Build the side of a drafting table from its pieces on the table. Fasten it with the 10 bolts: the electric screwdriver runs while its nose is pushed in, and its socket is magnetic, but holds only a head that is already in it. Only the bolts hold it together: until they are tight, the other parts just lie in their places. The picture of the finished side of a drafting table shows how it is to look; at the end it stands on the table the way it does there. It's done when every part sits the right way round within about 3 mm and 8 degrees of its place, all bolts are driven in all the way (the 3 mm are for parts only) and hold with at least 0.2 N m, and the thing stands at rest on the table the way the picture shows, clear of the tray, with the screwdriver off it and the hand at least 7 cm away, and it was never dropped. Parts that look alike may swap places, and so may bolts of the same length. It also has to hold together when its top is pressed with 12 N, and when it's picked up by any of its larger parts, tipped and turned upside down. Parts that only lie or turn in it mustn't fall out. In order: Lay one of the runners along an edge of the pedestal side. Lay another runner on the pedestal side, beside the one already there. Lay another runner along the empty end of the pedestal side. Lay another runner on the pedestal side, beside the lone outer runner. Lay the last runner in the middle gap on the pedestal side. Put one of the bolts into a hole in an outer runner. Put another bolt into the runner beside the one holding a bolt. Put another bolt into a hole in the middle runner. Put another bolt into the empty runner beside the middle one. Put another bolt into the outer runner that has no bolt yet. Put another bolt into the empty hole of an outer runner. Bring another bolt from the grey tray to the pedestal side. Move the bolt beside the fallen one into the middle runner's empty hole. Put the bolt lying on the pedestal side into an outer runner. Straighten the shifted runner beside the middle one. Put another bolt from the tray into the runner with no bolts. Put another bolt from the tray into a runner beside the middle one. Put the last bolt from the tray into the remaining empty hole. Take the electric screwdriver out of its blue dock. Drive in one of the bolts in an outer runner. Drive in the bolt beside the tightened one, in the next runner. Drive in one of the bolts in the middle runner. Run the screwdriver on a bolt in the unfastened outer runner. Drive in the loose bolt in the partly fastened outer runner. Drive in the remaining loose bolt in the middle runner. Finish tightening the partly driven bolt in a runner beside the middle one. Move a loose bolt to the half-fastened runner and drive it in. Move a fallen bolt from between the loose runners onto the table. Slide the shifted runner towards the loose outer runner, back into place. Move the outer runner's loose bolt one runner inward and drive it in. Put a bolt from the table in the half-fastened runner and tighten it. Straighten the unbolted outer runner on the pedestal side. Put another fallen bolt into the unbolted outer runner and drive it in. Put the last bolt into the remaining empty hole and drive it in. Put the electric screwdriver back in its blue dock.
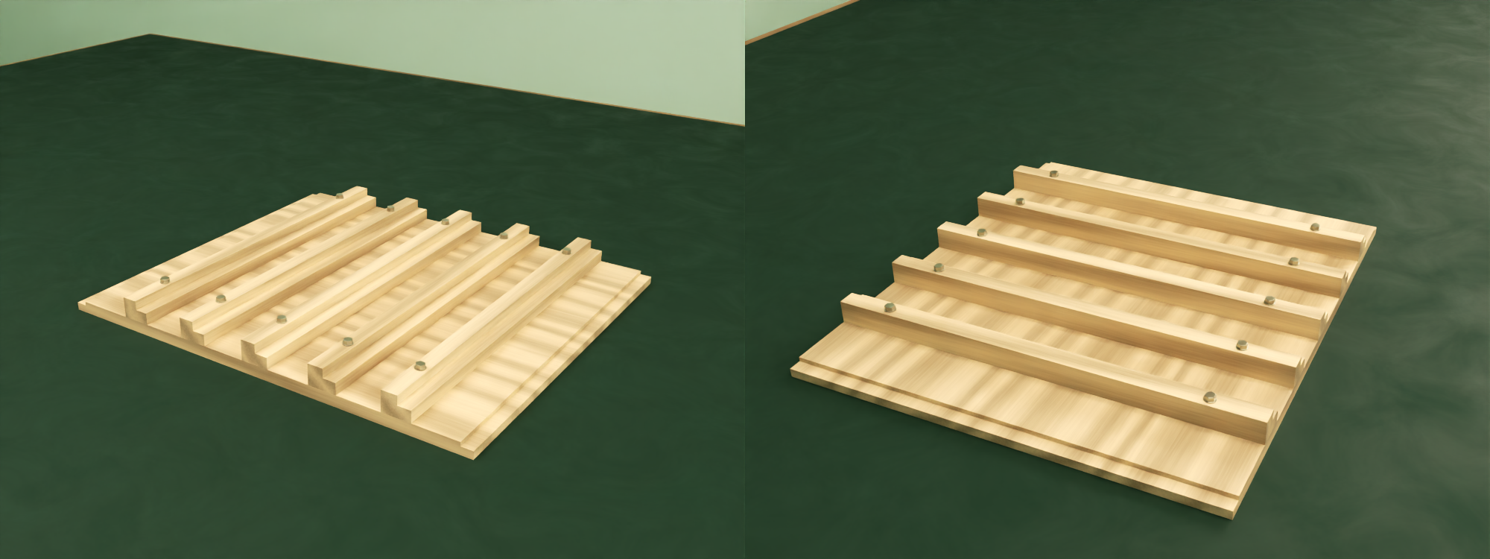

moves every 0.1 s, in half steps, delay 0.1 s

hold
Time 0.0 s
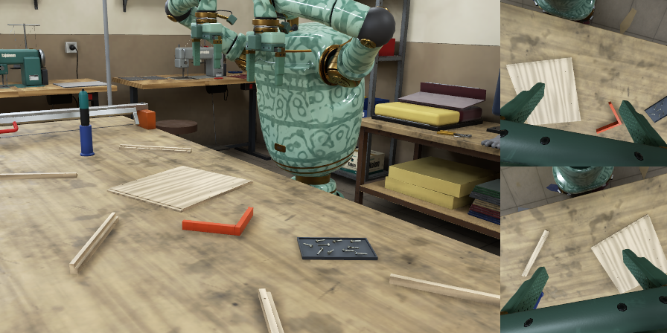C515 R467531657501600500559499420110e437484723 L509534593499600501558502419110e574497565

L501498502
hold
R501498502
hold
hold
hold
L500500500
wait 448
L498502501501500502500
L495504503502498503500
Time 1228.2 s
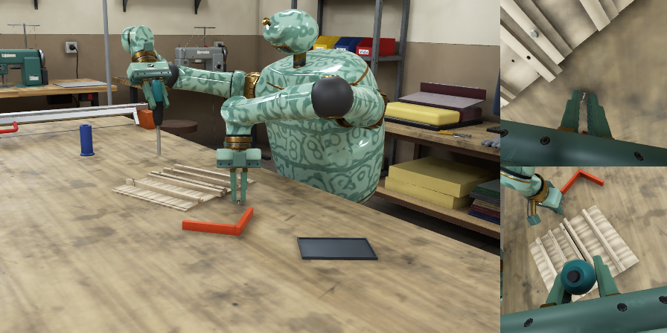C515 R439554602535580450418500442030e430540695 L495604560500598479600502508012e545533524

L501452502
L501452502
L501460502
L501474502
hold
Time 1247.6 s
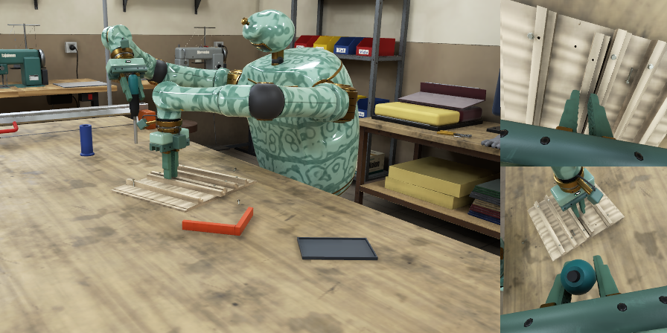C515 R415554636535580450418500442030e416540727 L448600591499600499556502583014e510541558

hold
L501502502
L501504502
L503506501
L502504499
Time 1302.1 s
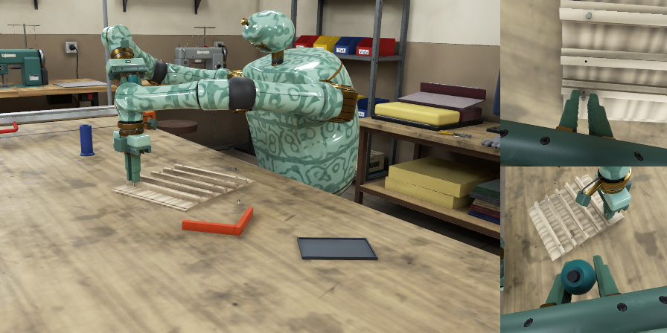C515 R415554636535580450418500442030e416540726 L422600585499600501571502429014e495540578

hold
L501498502500500500496
L502498499500500500497
L502498499501500502497
hold
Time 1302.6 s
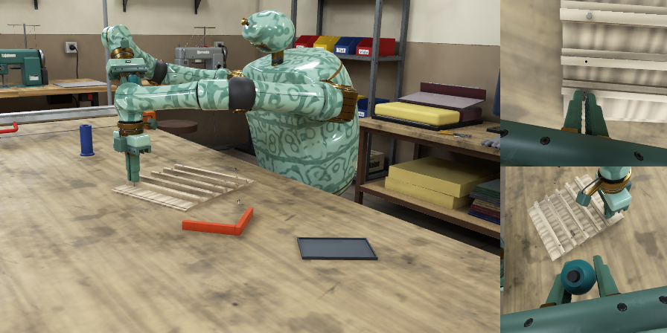C515 R415554636535580450418500442030e416541726 L422600585499600502571502429007e495540578

hold
hold
hold
hold
hold
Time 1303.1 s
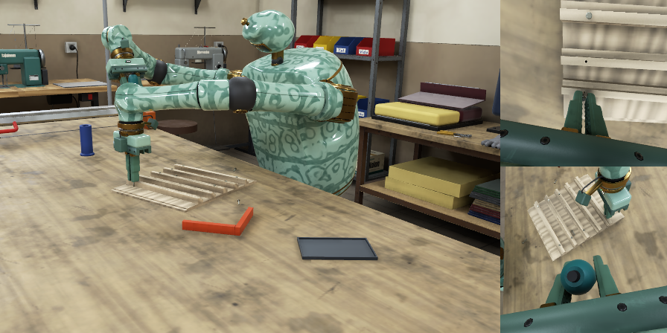C515 R415554636535580450418500442030e416541727 L422600585498600502571503429006e495540577

hold
hold
L501498502497494499500
L501498502497486499500
L500498500500470500500
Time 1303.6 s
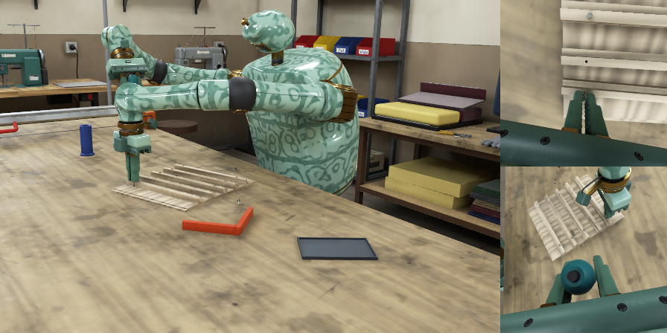C515 R415554636535580450418500442030e416540726 L422600585499600502572502431006e495540578

L502498499501456502500
L502498499500442500500
L502498499500430500500
L500498500498422501500
L500498500498420501500
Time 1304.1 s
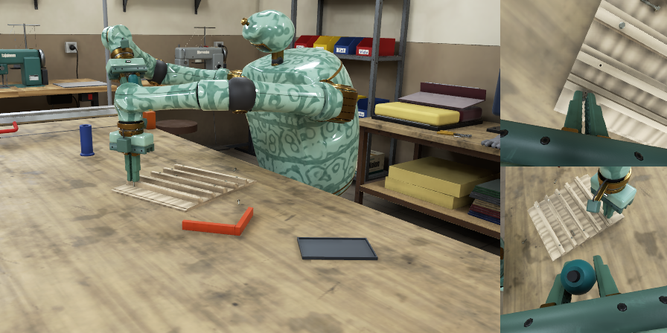C515 R415554636535580450418500442030e416541726 L422600584498600501595502468006e495540578

L500498500500420500500e500510500
L501498502500422500500
L501498502500422500500
L501498502500422500500
L501498502500420500500
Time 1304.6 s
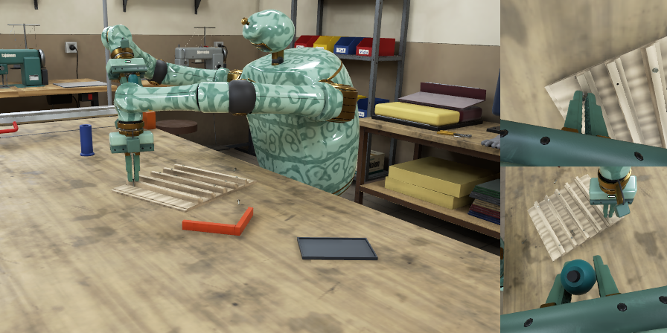C515 R415554636535580450418500442030e416540727 L423600584499600500592501539006e495542578

L501498502498420501500
L501498502498422501500
L501498502501422502500
L500498500501420502500
L500498500500422500500
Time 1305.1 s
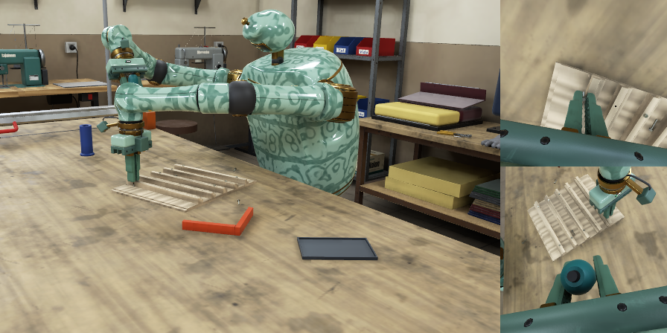C515 R415554636535580450418500442030e416540727 L424600584499600499543501590006e495542577

L501498502500422500500
L501498502500420500500
L500498500500420500500
L501498502498422501500
L501498502498420501500
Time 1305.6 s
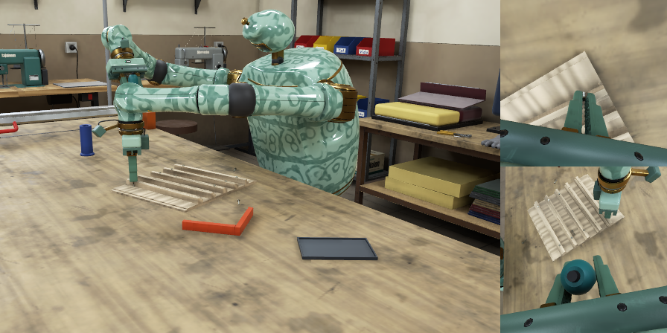C515 R415554636535580450418500442030e416540727 L424600586501600499472501596006e495543577

L501498502500420500500
L501498502500420500500
L501498502500422500500e501512497
L500498500500422500500
L503498501500420500500
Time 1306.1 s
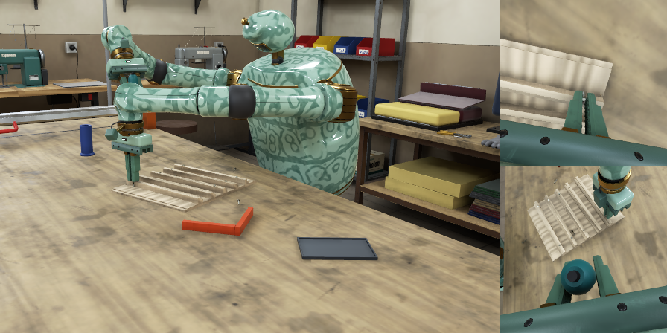C515 R415554636535580450418500442030e416540726 L424600587502600500415502553006e495545577

L503498501498420501500
L503498501500422500500
L500498500500422500500
L500498500500420500500
L502498499500420500500
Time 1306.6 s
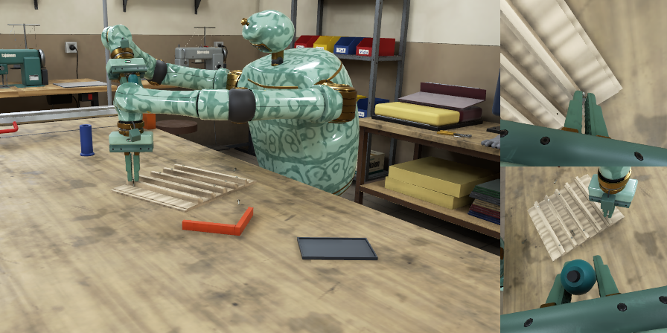C515 R415554636535580450418500442030e416541726 L423600587502600501401502483006e495547577

L502498499500422500500
L503498501500422500500
L501498502498420501500
L501498502500426500500
L501498502500436500500
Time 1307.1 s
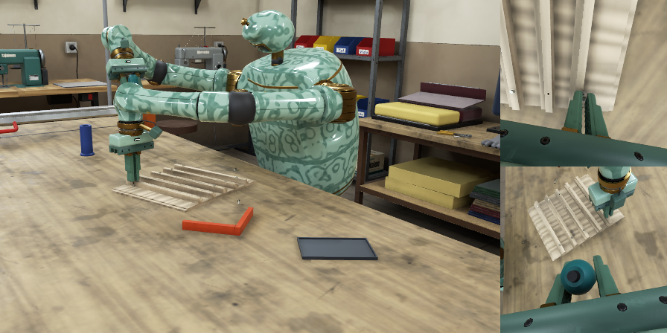C515 R415554636535580450418500442030e416541726 L422600587501600502437502422006e495548576

L501500502500452500500
L501500502500466500500
L502500499500480500500
hold
hold
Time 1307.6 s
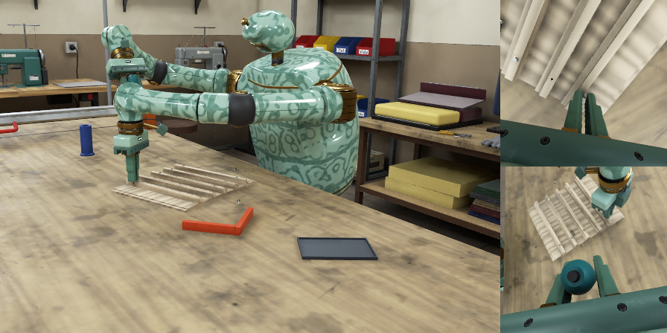C515 R415554636535580450418500442030e416541726 L422600586501600502473502404006e495549577

hold
hold
L501500502
hold
L501498502
hold
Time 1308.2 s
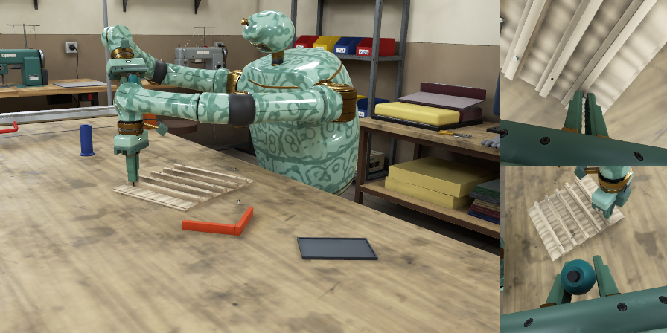C515 R415554636535580450418500442030e416541726 L422600586500600502474502403006e495549577

L501498502500500500508
hold
hold
hold
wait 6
L502498499500502500500
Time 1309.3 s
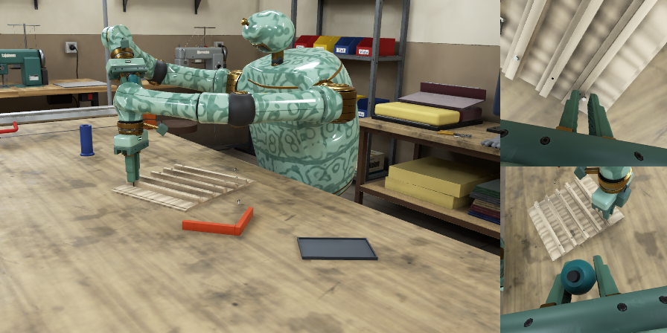C515 R415554636535580450418500442030e416541726 L422600586501600502474502403014e495549577

L502498499501512502500
L500498500501526502500
L501498502500546500500
L501498502498564501500
L503498501498582501500
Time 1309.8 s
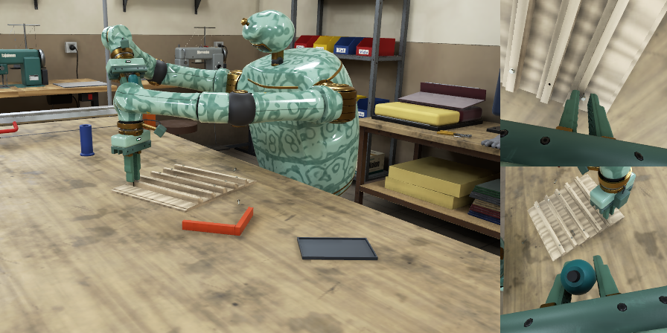C515 R415554636535580450418500442030e416541726 L422600586501600502451502413014e495549577

L503498501500596500500
L503498501500600500500
L500498500500602500500
L502498499500602500500
L503498501500602500500
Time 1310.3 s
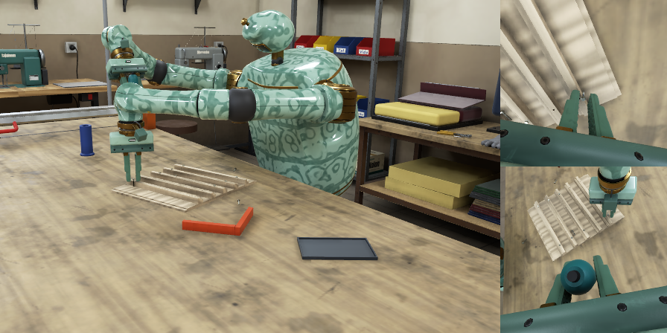C515 R415554636535580450418500442030e416541726 L423600587502600501402502482014e495546576

L501498502500602500500
L501498502500602500500
L501498502500602500500e500500500
L503498501501602502500
L502498499501602502500
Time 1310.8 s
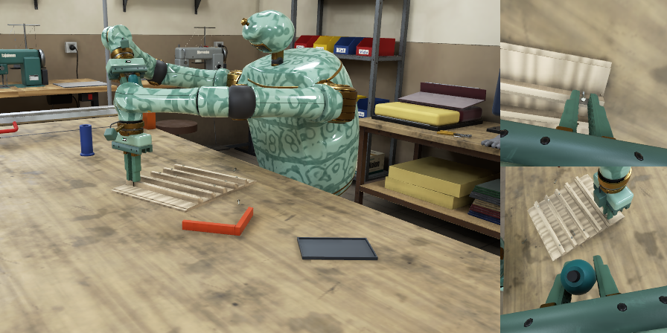C515 R415554636535580450418500442030e416541726 L424600586502600499428502569014e495545577

L500496500500602500500
L501498502500602500500
L501498502500602500500
L502498499500602500500
L500498500500602500500
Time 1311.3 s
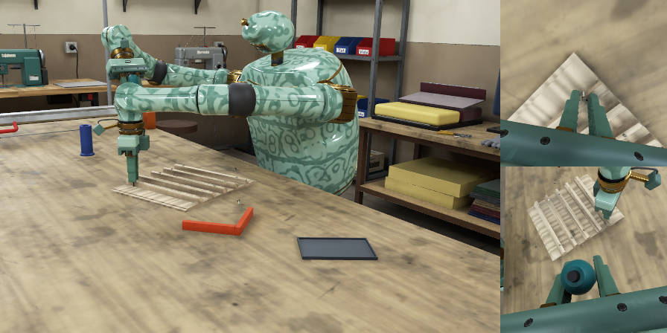C515 R415554636535580450418500442030e416541726 L424600585500600499512501599014e495543577

L501498502501602502500
L503498501501602502500
L503498501500602500500
L500498500500602500500
L501498502500602500500
